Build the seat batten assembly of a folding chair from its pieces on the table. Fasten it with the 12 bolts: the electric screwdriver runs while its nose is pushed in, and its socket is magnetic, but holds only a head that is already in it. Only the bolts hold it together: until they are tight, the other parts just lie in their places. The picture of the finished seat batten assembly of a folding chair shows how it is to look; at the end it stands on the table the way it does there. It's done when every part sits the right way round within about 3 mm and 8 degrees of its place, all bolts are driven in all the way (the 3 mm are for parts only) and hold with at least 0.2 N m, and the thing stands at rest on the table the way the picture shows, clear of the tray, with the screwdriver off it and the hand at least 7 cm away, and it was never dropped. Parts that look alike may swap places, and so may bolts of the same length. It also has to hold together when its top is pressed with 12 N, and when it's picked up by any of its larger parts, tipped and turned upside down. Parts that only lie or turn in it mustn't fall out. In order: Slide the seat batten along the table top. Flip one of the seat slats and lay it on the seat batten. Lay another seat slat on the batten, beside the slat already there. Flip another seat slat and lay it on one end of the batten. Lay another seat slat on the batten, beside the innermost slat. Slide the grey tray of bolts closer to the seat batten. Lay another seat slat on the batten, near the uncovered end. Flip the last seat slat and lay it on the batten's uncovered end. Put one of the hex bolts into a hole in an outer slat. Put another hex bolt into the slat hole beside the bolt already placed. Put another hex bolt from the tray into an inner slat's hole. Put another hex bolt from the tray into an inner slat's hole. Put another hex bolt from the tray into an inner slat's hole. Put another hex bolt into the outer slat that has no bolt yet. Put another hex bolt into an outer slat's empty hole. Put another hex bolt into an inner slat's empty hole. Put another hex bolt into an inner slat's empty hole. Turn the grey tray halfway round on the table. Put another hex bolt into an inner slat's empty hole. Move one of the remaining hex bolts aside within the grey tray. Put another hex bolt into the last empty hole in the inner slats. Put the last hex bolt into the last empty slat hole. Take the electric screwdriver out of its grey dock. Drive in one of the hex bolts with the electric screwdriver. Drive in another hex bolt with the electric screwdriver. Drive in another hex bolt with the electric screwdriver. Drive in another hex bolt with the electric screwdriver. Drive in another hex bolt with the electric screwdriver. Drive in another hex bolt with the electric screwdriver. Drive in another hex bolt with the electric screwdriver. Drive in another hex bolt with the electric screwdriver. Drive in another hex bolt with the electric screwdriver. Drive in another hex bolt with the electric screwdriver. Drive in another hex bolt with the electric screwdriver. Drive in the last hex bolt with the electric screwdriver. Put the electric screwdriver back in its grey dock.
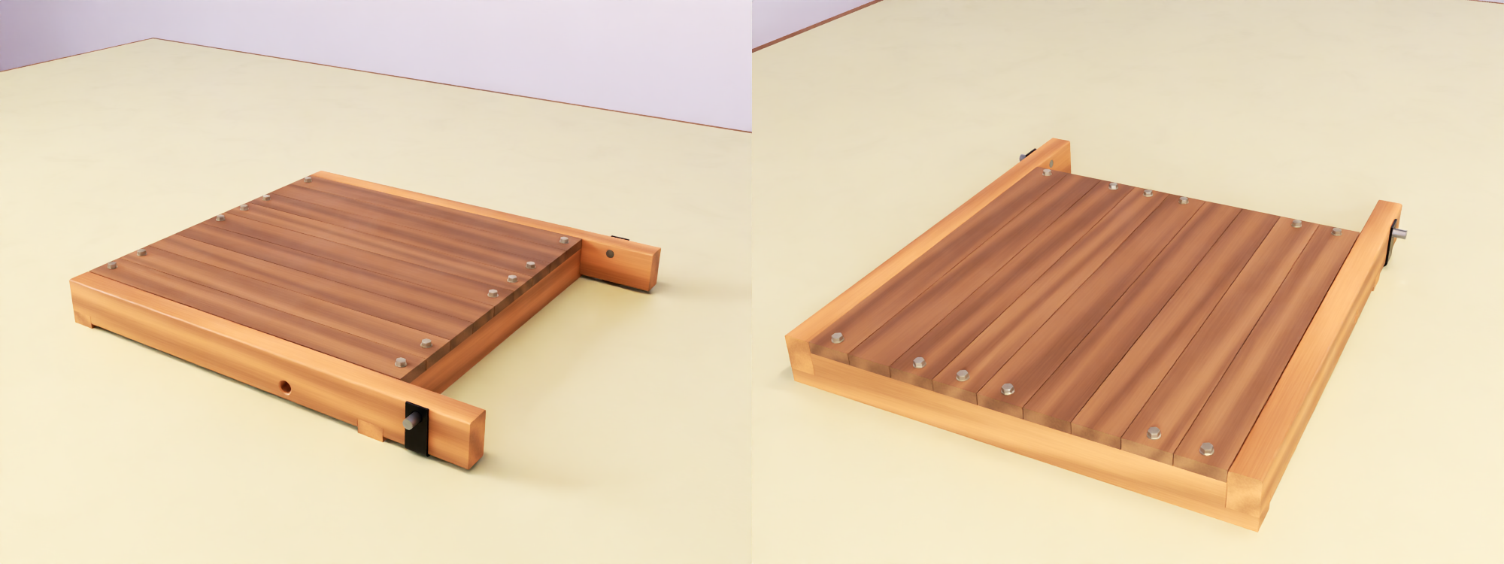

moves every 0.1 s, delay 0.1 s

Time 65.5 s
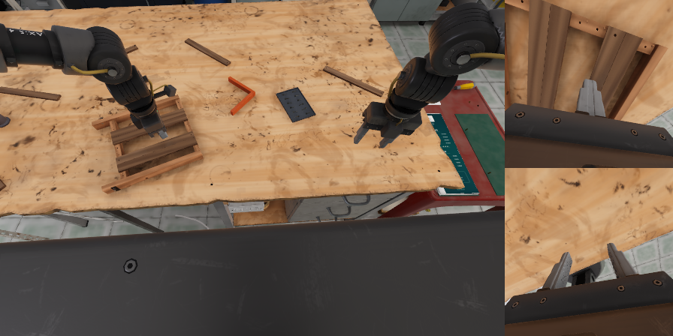C565 R581631330499600500598501479060e632543305 L426647350502600506550504414000e386544316

L468494526514474494500
L463496528516471494500
L463496528516471494500
L463496528516471494500
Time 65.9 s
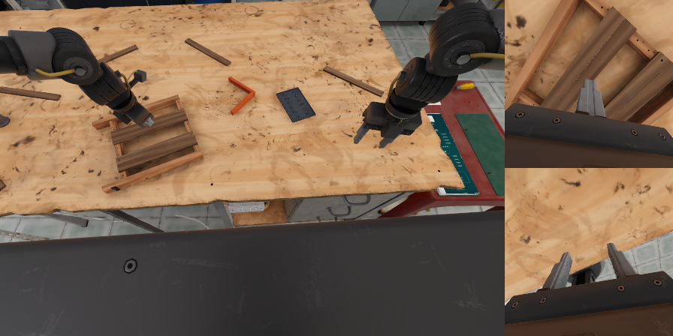C565 R581631329499600500598500479060e633543305 L412645362503595530582515445000e371547305

L464496529517471494500
L464497529517471494500e486510486
L462498529516471494514
L463497529516471494500
